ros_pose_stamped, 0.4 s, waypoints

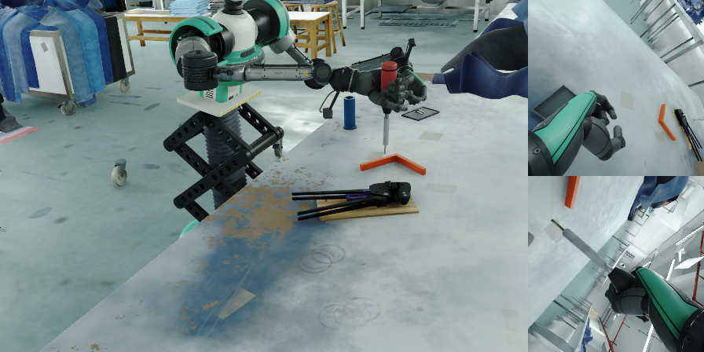R 782 -318 256, 92 -34 -20, 32 94 -14, 0, tips 36 64 103, 19 34 74, 5 33 74, -9 28 71, -21 27 69. L 618 213 83, -3 -95 -30, -89 -12 45, 5, tips 18 -32 107, 18 -62 108, 7 -44 74, -10 -40 66, -21 -39 60. Base. Camera 1188 -1606 720, -49 75 -43, 86 51 -9
right_pose: {position: {x: 0.7819, y: -0.3180, z: 0.2563}, orientation: {x: 0.084, y: 0.769, z: -0.156, w: 0.614}}
right_gripper: {position: 0.0000}
right_thumb: {thumb_x: 0.0363, thumb_y: 0.0645, thumb_z: 0.1026}
right_index: {index_x: 0.0194, index_y: 0.0343, index_z: 0.0740}
right_middle: {middle_x: 0.0053, middle_y: 0.0326, middle_z: 0.0736}
right_ring: {ring_x: -0.0087, ring_y: 0.0284, ring_z: 0.0706}
right_little: {little_x: -0.0207, little_y: 0.0272, little_z: 0.0693}
left_pose: {position: {x: 0.6181, y: 0.2135, z: 0.0835}, orientation: {x: 0.686, y: -0.426, z: 0.297, w: 0.510}}
left_gripper: {position: 0.0052}
left_thumb: {thumb_x: 0.0181, thumb_y: -0.0324, thumb_z: 0.1068}
left_index: {index_x: 0.0182, index_y: -0.0617, index_z: 0.1080}
left_middle: {middle_x: 0.0066, middle_y: -0.0435, middle_z: 0.0744}
left_ring: {ring_x: -0.0098, ring_y: -0.0403, ring_z: 0.0658}
left_little: {little_x: -0.0209, little_y: -0.0389, little_z: 0.0596}
base: {forward: 0.0000, left: 0.0000, turn_left: 0.000}

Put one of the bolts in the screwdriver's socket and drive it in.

right_pose: {position: {x: 0.7852, y: -0.3811, z: 0.2368}, orientation: {x: 0.070, y: 0.743, z: -0.192, w: 0.637}}
right_thumb: {thumb_x: 0.0334, thumb_y: 0.0738, thumb_z: 0.0969}
right_index: {index_x: 0.0198, index_y: 0.0444, index_z: 0.0512}
right_middle: {middle_x: 0.0045, middle_y: 0.0418, middle_z: 0.0518}
right_ring: {ring_x: -0.0101, ring_y: 0.0396, ring_z: 0.0473}
right_little: {little_x: -0.0226, little_y: 0.0403, little_z: 0.0474}
left_pose: {position: {x: 0.6175, y: 0.2134, z: 0.0831}, orientation: {x: 0.686, y: -0.426, z: 0.297, w: 0.510}}
left_index: {index_x: 0.0182, index_y: -0.0617, index_z: 0.1079}
left_middle: {middle_x: 0.0066, middle_y: -0.0436, middle_z: 0.0745}
left_ring: {ring_x: -0.0098, ring_y: -0.0404, ring_z: 0.0657}
left_little: {little_x: -0.0216, little_y: -0.0388, little_z: 0.0595}
